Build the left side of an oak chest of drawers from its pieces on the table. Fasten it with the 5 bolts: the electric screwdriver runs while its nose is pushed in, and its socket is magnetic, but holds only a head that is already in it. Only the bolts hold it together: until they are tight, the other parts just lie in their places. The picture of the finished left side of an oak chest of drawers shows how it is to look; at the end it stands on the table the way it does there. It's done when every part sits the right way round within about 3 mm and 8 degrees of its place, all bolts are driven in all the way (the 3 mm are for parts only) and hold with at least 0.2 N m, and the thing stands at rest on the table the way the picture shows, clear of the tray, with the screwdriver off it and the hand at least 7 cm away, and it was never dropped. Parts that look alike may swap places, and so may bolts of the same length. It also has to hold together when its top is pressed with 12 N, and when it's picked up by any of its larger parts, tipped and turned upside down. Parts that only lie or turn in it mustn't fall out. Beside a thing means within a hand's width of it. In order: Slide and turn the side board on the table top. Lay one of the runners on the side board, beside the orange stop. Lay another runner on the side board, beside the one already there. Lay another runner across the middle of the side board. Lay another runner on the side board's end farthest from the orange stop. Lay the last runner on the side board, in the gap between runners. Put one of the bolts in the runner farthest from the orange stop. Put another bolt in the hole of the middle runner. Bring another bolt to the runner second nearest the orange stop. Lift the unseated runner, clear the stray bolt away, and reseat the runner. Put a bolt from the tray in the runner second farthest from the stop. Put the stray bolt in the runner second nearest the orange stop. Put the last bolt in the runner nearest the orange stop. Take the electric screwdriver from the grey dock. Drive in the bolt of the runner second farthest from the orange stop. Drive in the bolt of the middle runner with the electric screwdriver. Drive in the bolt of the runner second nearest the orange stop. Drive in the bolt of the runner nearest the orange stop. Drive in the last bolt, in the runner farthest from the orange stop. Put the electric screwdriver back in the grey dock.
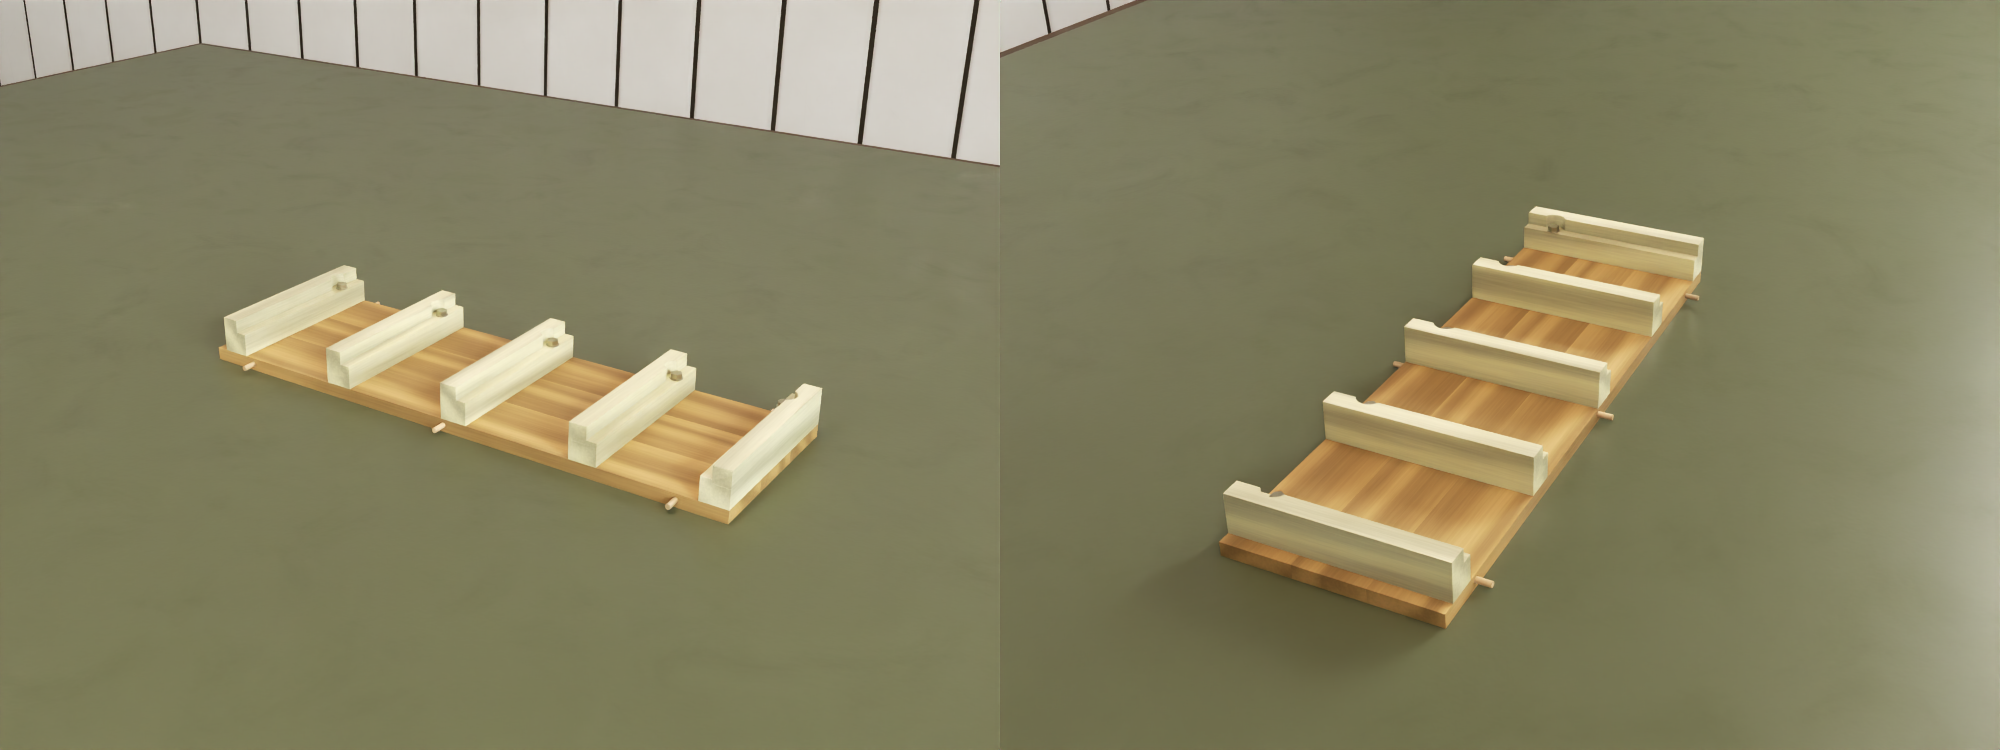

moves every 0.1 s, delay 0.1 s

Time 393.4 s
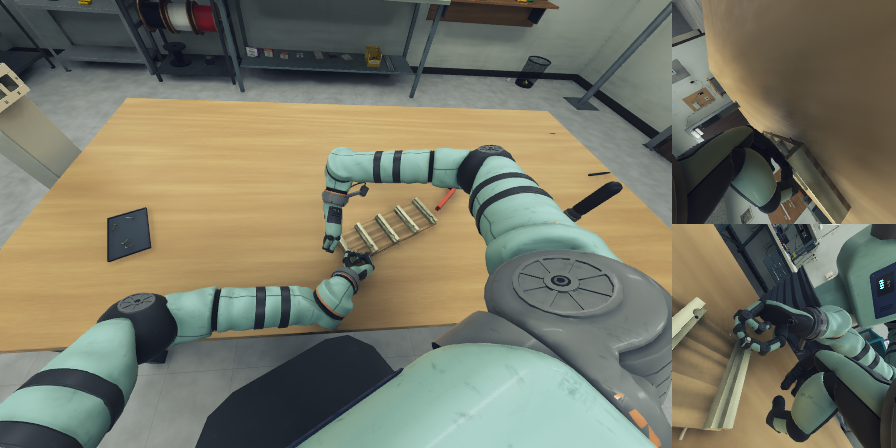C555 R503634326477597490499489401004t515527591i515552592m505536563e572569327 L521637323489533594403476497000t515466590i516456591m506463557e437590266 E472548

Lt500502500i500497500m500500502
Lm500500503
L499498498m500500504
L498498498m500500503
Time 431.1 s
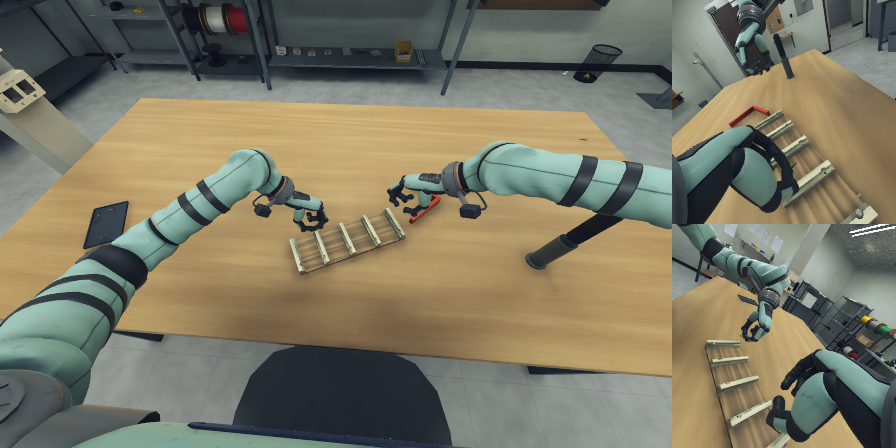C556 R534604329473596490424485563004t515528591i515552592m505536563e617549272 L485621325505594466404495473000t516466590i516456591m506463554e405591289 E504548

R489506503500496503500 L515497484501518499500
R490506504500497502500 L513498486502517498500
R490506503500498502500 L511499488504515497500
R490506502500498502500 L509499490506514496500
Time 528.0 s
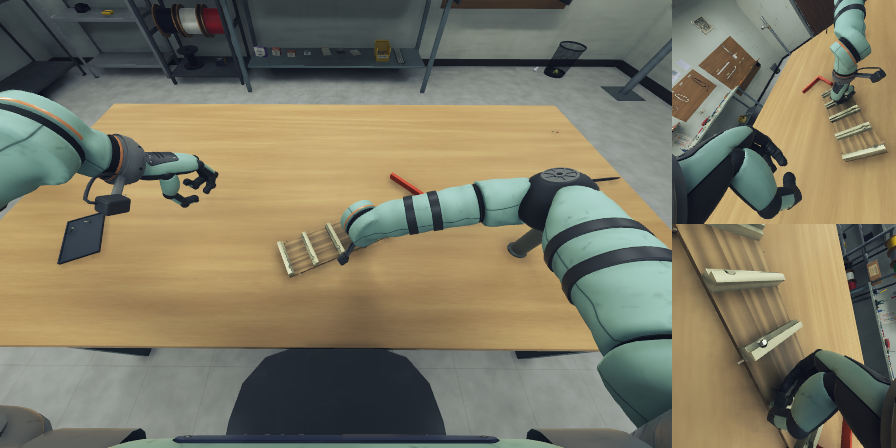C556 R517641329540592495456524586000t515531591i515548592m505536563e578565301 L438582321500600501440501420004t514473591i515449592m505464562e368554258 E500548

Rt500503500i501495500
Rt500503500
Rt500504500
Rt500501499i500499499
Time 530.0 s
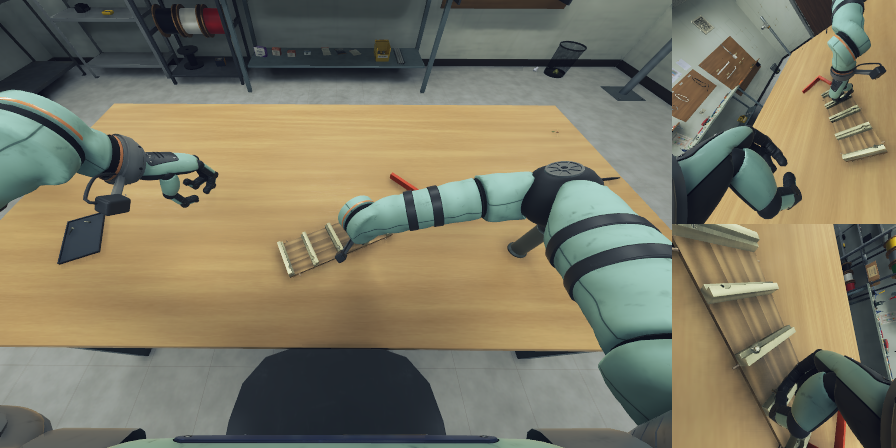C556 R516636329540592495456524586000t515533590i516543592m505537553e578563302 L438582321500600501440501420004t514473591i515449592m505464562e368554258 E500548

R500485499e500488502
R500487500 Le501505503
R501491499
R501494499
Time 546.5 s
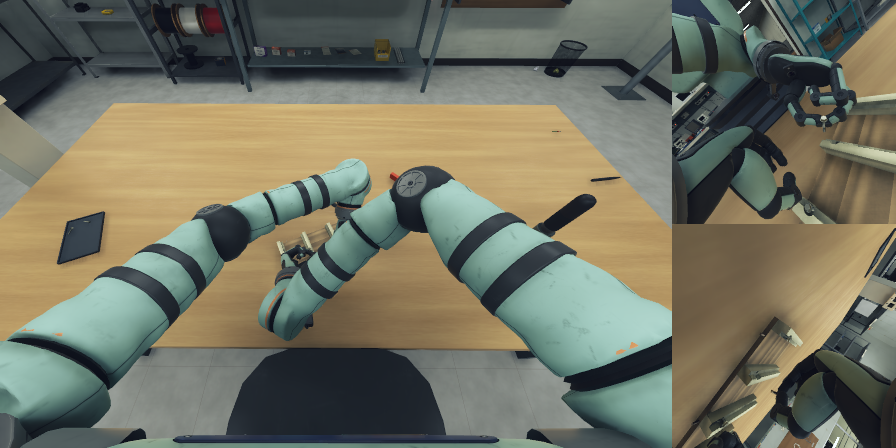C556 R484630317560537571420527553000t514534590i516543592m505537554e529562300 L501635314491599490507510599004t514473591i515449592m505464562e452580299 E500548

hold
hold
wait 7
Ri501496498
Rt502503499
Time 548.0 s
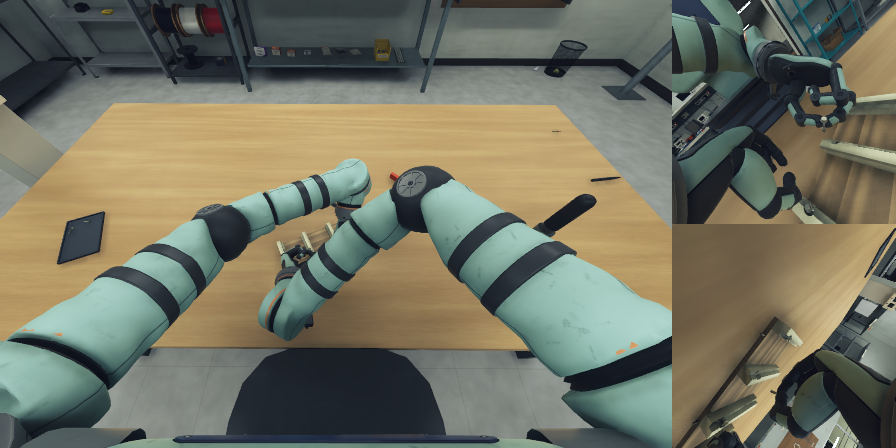C556 R484630317560537571420527553000t514533590i516543592m505537554e529562300 L501635314491599490507510599004t514473591i515449592m505464562e452580299 E500548

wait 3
R500500499
R500502499i500497497
R500504499501501501500
R500506499
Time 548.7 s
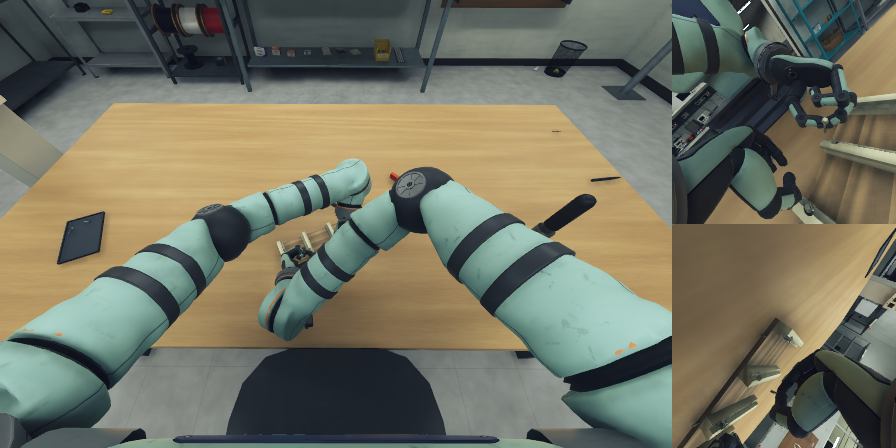C556 R484630317560537571420527553000t515533590i516543592m505537554e529562299 L501635314491599490507510599004t514473591i515449592m505464562e452580299 E500548

R500507499501500501500
R500506499501500501500e503510498
R500505499
R501504500e505510499
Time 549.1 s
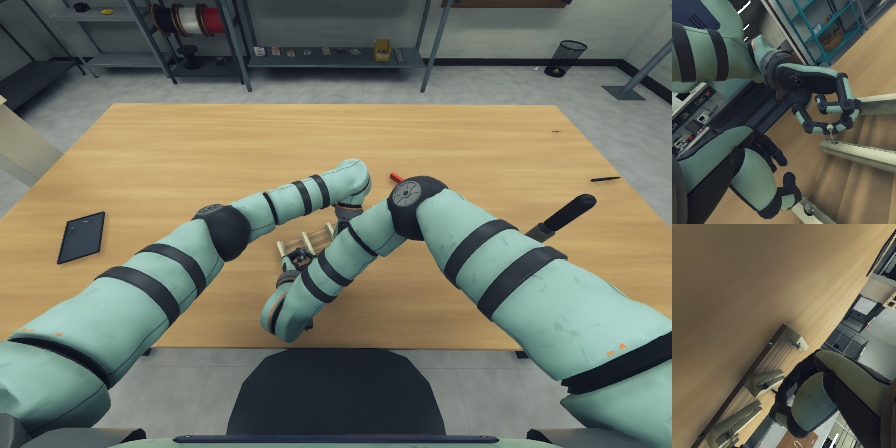C556 R484634317560537571420525555000t515533590i516543592m505537554e529566298 L501635314491599490507510599004t514473591i515449592m505464562e452580299 E500548

R501503499
hold
R500499499
R500499499
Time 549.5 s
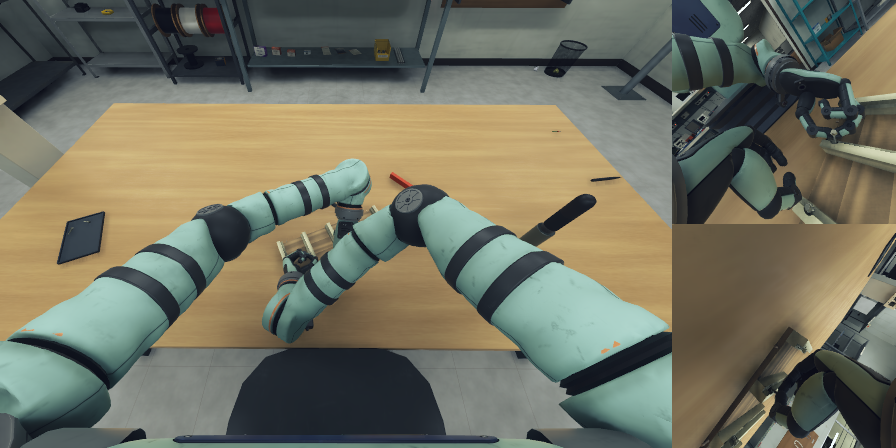C556 R484636317560537571420525555000t515533590i516543592m505537554e530569298 L501635314491599490507510599004t514473591i515449592m505464562e452580299 E500548

hold
R500499499
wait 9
R501497498
R501496498
R500495499
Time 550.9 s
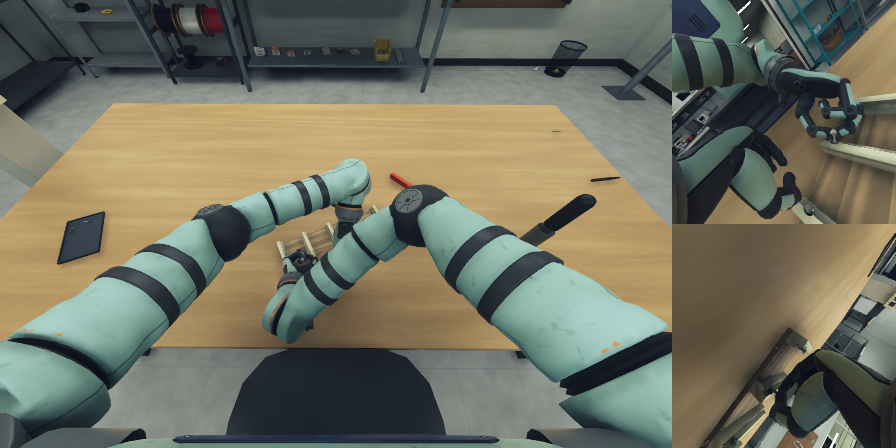C556 R484636317560537571420525555000t515533590i516543592m505537554e530569298 L501635314491599490507510599004t514473591i515449592m505464562e452580299 E500548

R500493499
R501491499
R501491499
R501492499
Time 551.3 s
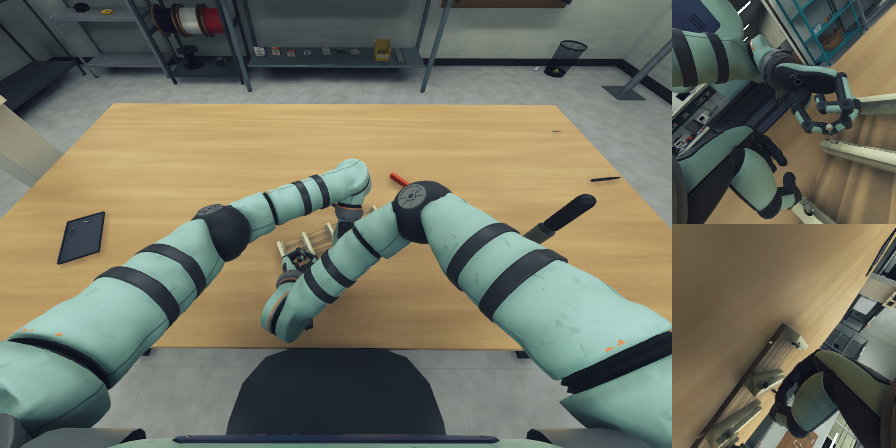C556 R484633317560537571420525555000t515533590i516543592m505537554e531567299 L501635314491599490507510599004t514473591i515449592m505464562e452580299 E500548

R501493499
R500495499
R500497499
hold
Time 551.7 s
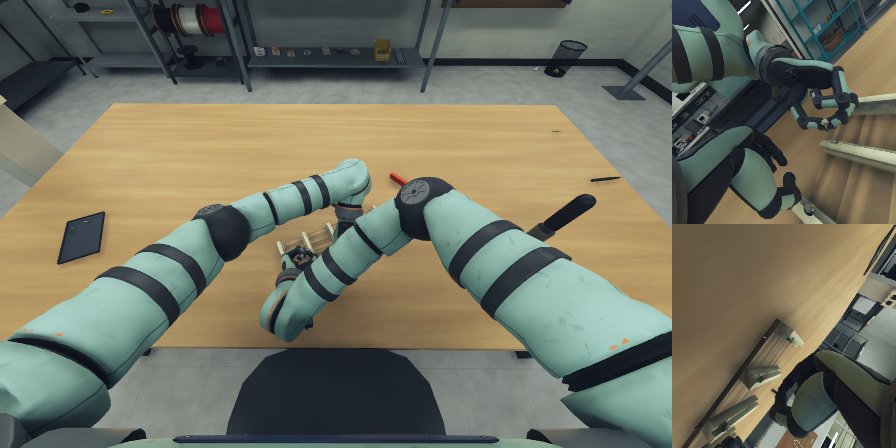C556 R484631317560537571420525555000t515533590i516543592m505537554e531566299 L501635314491599490507510599004t514473591i515449592m505464562e452580299 E500548

hold
hold
hold
hold
Ri501496498
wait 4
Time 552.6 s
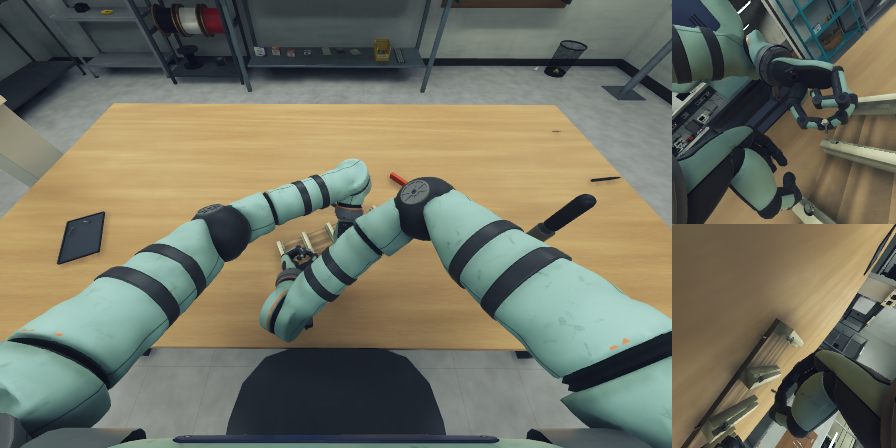C556 R484631317560537571420525555000t515533590i516543592m505537554e531566299 L501635314491599490507510599004t514473591i515449592m505464562e452580299 E500548

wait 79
R500498499501500501500
R500498499502500503500
R501497499502501504500
R501497499502501503500
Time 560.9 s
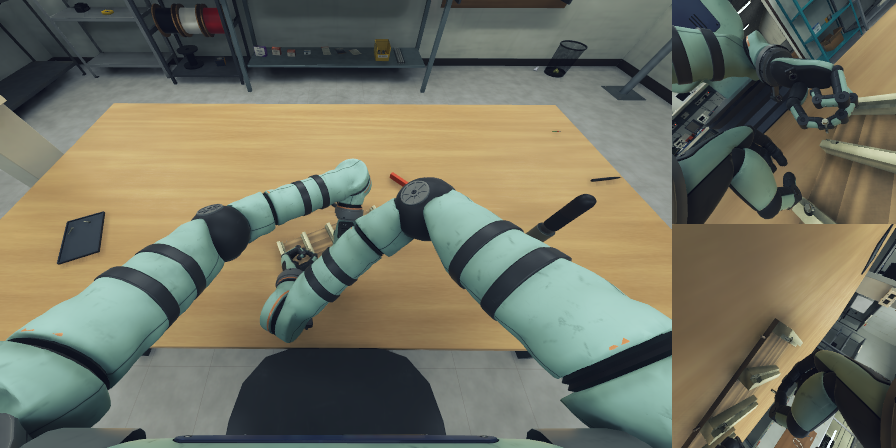C556 R484631317559537571420523555000t515533590i516543592m505537554e532567299 L501635314491599490507510599004t514473591i515449592m505464562e452580299 E500548

R501498499502500503500
hold
hold
hold
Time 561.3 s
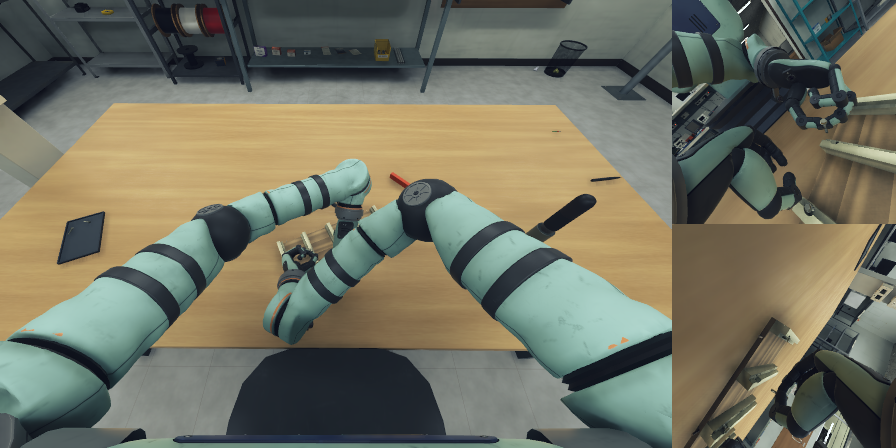C556 R484630317558538572419518556000t515533590i516543592m505537554e533567299 L501635314491599490507510599004t514473591i515449592m505464562e452580299 E500548

R500498499
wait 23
Rt501503499
hold
hold
hold
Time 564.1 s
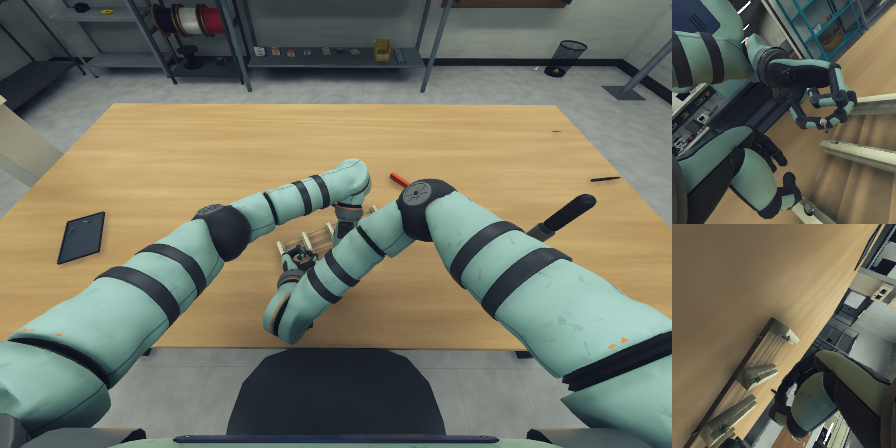C556 R484630317558538572419518556000t515533591i516543592m505537554e533567299 L501635314491599490507510599004t514473591i515449592m505464562e452580299 E500548

hold
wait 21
R500500499500501501500
R500502498
R500504498501500502500
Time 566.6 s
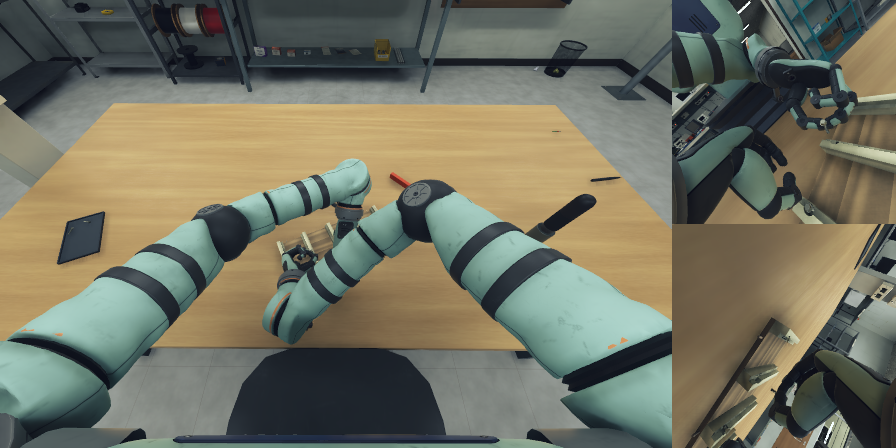C556 R484631317559538571419517557000t515533591i516543592m505537554e532568299 L501635314491599490507510599004t514473591i515449592m505464562e452580299 E500548

R500506499501500503500
R500507499500501503500
R501506499500501502500
R500504498500500501500
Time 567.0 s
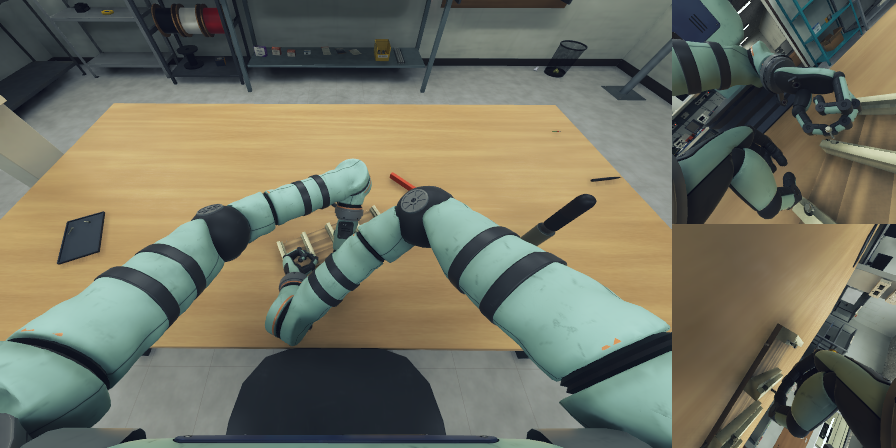C556 R484634317558540571419514558000t516533591i516543592m505537554e532570298 L501635314491599490507510599004t514473591i515449592m505464562e452580299 E500548

R500503498
R501502499
hold
R500499500
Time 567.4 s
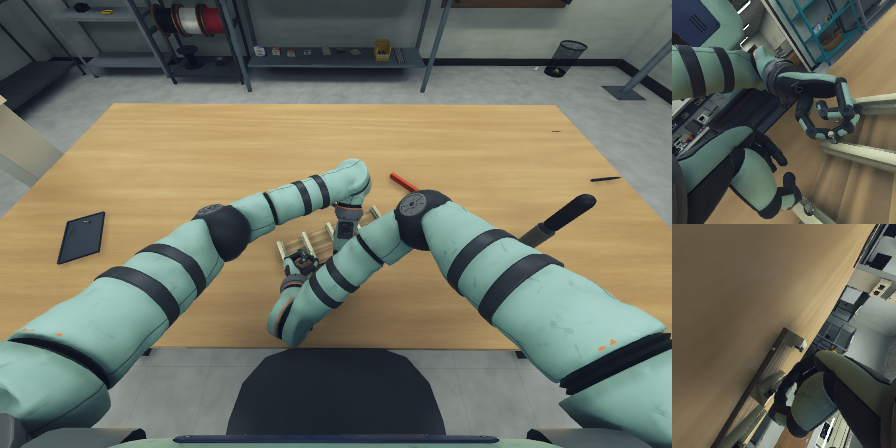C556 R484636317557540571419514557000t516533591i516543592m505537554e532571298 L501635314491599490507510599004t514473591i515449592m505464562e452580299 E500548

hold
R500499499
Rt500504498
hold
hold
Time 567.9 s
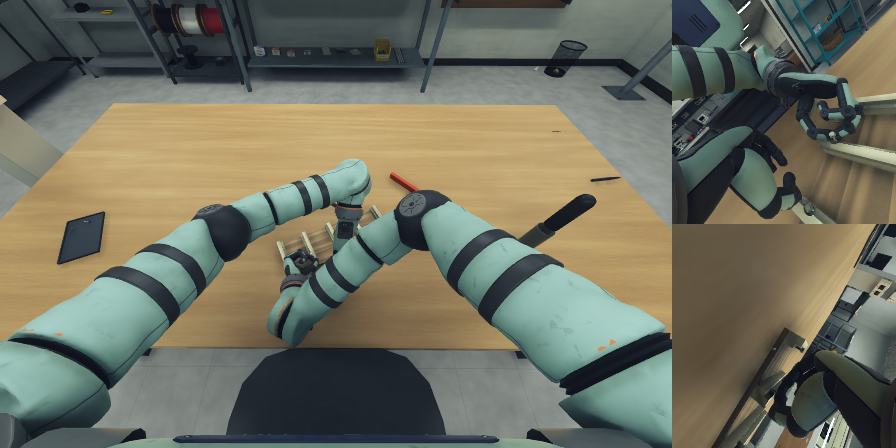C556 R484636317557540571419514557000t515533591i516543592m505537554e532571298 L501635314491599490507510599004t514473591i515449592m505464562e452580299 E500548

hold
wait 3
Rt500503498
R500499499i500497498
R500500499m500500501
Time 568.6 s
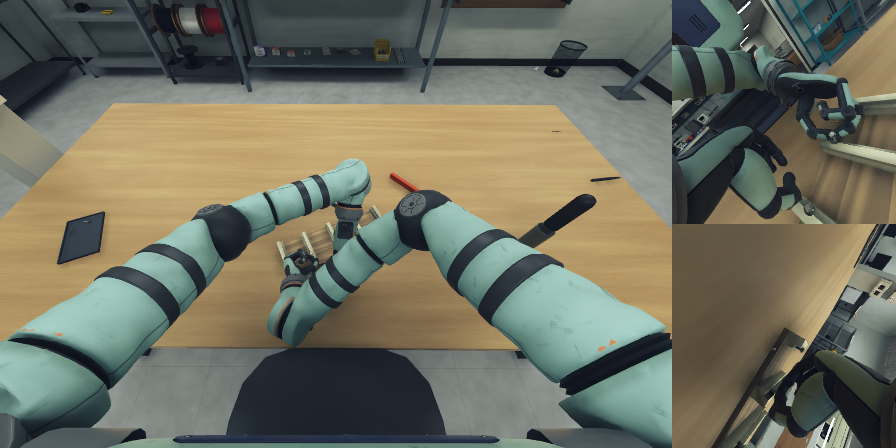C556 R484636317557540571419514557000t515533591i516543592m505537554e532571298 L501635314491599490507510599004t514473591i515449592m505464562e452580299 E500548

Rt500502499
R500500499i500498499m500500502
hold
Rt500502499
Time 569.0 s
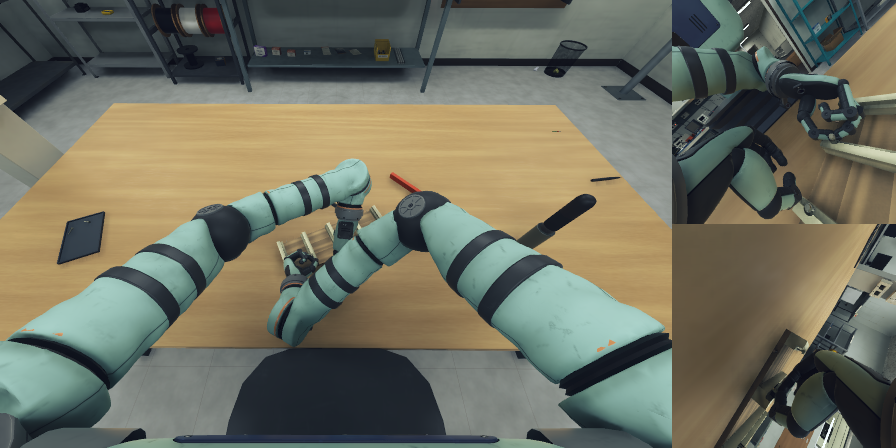C556 R484637317557540571419514557000t515533590i516542591m505537556e532572298 L501635314491599490507510599004t514473591i515449592m505464562e452580299 E500548

R501498499t500502499
hold
Rm500499501
hold
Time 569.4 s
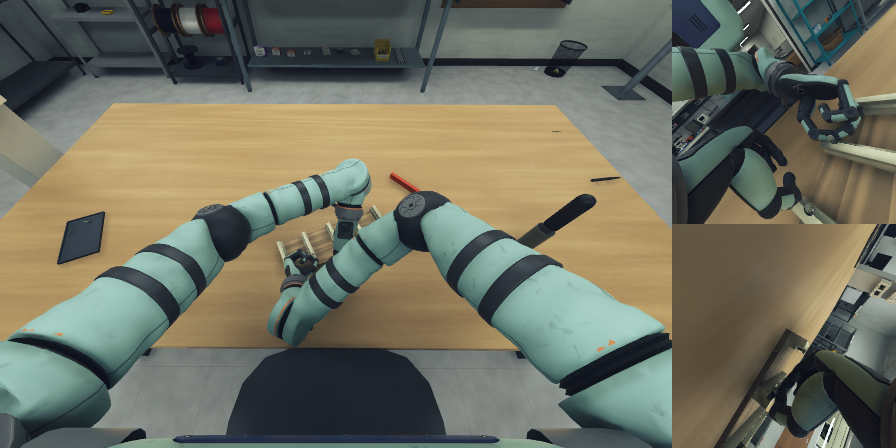C556 R484637317557540571419514557000t515534590i516542591m505537556e532572298 L501635314491599490507510599004t514473591i515449592m505464562e452580299 E500548

hold
hold
Ri500499499
Rt500501500i500501500m500500502
Rt499499500i499504500m500500504
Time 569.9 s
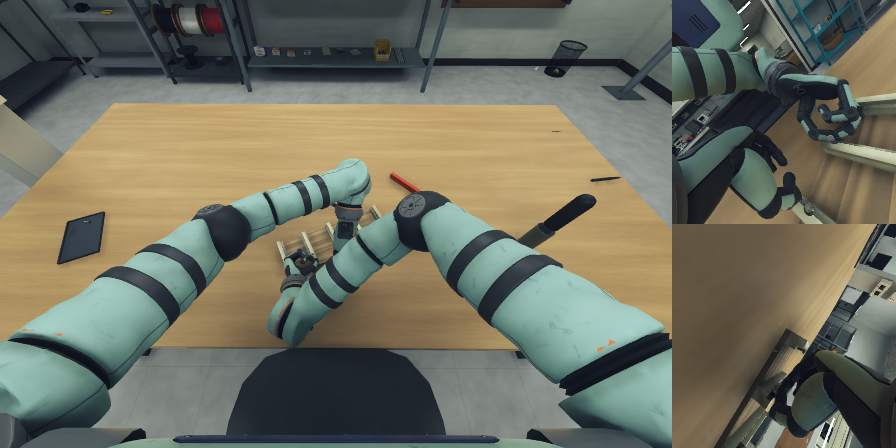C556 R484637317557540571419514557000t515534590i516542591m505536557e532572298 L501635314491599490507510599004t514473591i515449592m505464562e452580299 E500548

Rt499498500i499506501m500500505
Rt499497500
Rt500498500
hold
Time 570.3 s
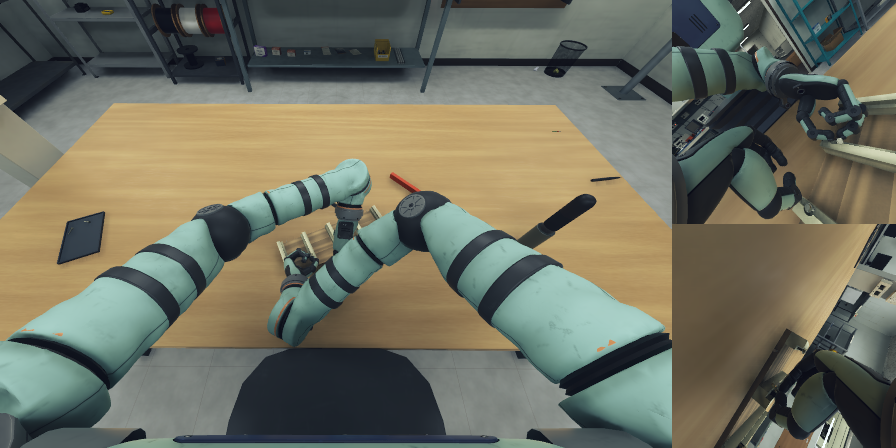C556 R484637317557540571419514557000t514532590i515547592m505536562e532572298 L501635314491599490507510599004t514473591i515449592m505464562e452580299 E500548

R501498498
R501498497
R501498497
R500498497
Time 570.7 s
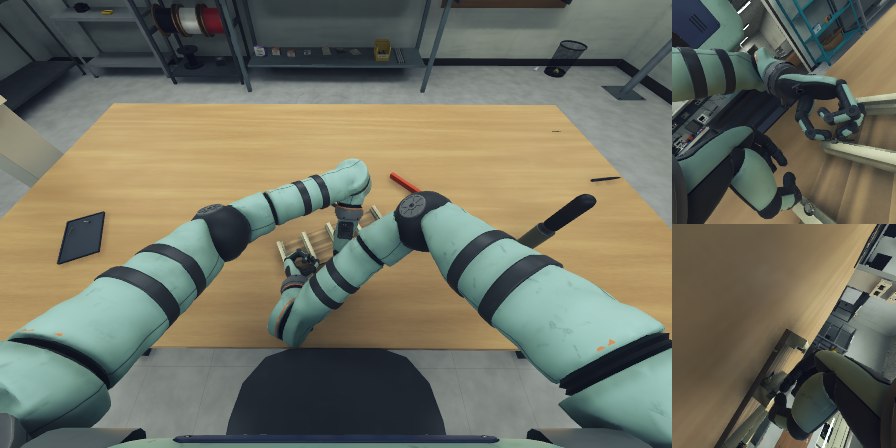C556 R484637316557540571419514557000t514531590i515548592m505536562e532572298 L501635314491599490507510599004t514473591i515449592m505464562e452580299 E500548

hold
Rt500496500i499504500
R501499500
R500496500i500503500
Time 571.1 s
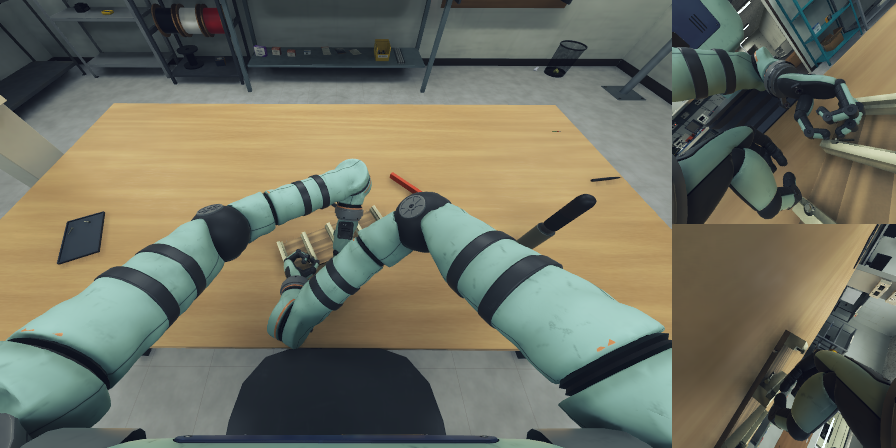C556 R484637316557540571419514557002t514529590i515550592m505536562e532572298 L501635314491599490507510599004t514473591i515449592m505464562e452580299 E500548

R498491498
R497487496e498493502
R497483495
R498482496
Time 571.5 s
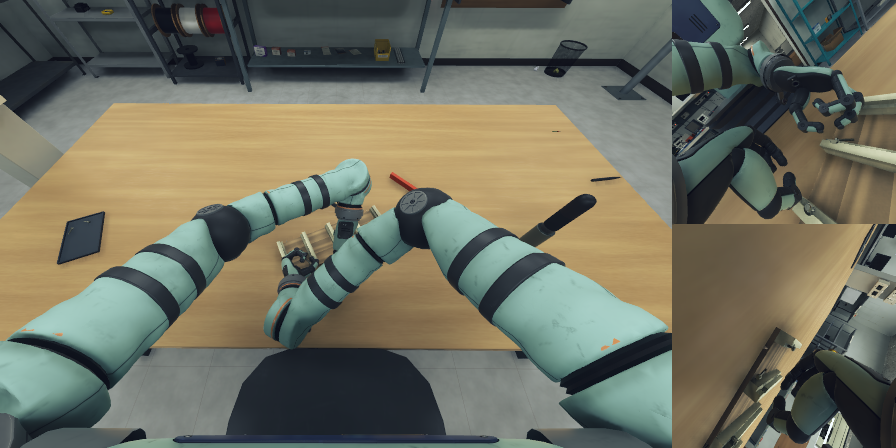C556 R483633315557540571419514557004t514527590i515551592m505536562e532571298 L501635314491599490507510599004t514473591i515449592m505464562e452580299 E500548

R499486497
R499491498
hold
hold
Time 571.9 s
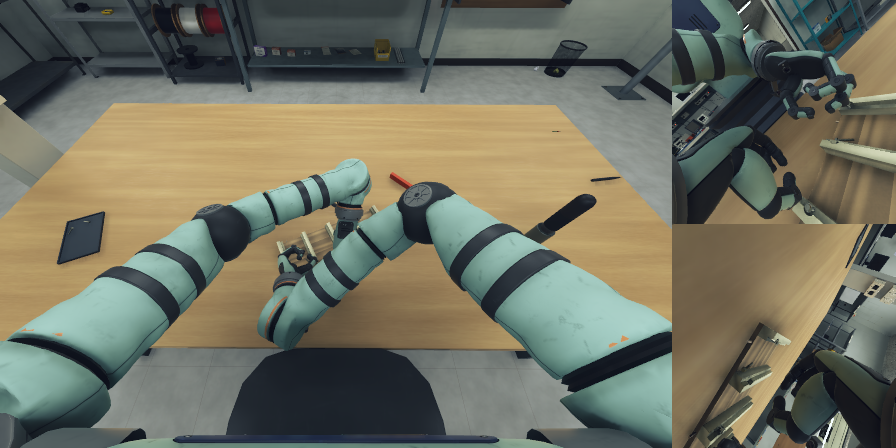C556 R482628315557540571419514557004t514527590i515551592m505536562e533568299 L501635314491599490507510599004t514473591i515449592m505464562e452580299 E500548

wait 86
R500497499 L500496498
R500495499 L500494498
R500492499 L500490499
R500488499 L500485499
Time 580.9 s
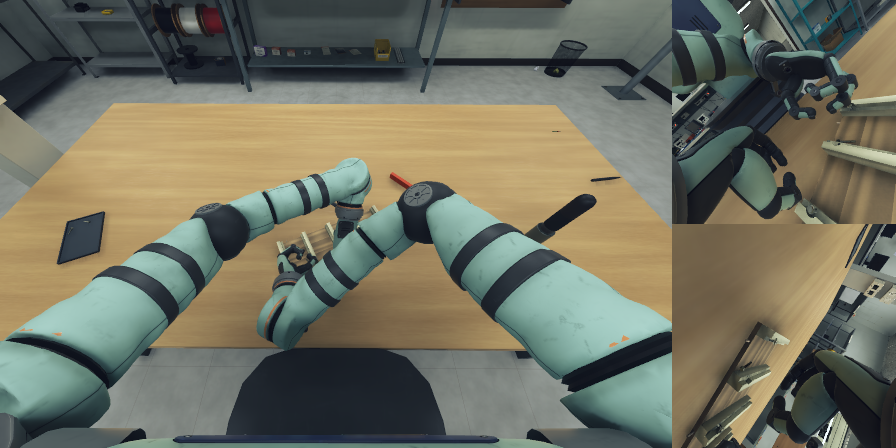C556 R482627315557540571419514557004t514527590i515551592m505536562e533568299 L501634313491599491507510599004t514473591i515449592m505464562e451580300 E500548

R500484499e502490503 L500480499
R500482499 L500477498e495482508
R500482499 L501478498
R500484499 L501481499
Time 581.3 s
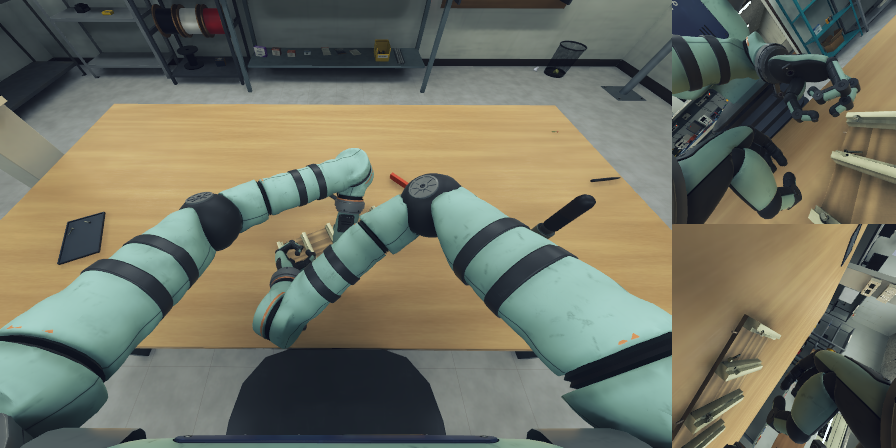C556 R482622315557541571419514557004t514527590i515551592m505536562e534565300 L501627313491599491507510599004t514473591i515449592m505464562e449575303 E500548

R500488499 L500485499
R500492498 L500490499
L500494499
hold
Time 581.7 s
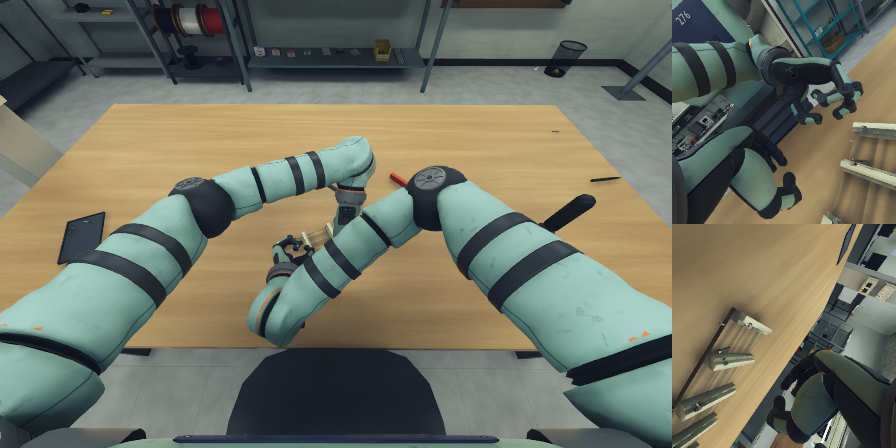C556 R482617315557541571419514557004t514527590i515551592m505536562e535563301 L501620313491599491507510599004t514473591i515449592m505464562e448570304 E500548

hold
R501498499
hold
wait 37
L499498499500498500500
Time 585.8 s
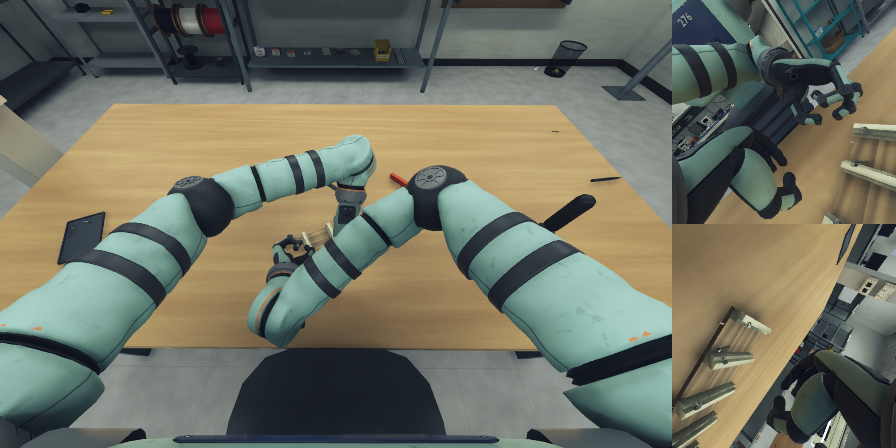C556 R482616315557540571419514557004t514527590i515551592m505536562e535563301 L501620313491599490507510599004t514473591i515449592m505464562e448570304 E500548

R500497498499499500500 L498498499500496500500
R499496497497498501500 L496497499501494501500
R498495496496498501500 L494495499501491501500
R497494495496497501500 L492494498500488500500
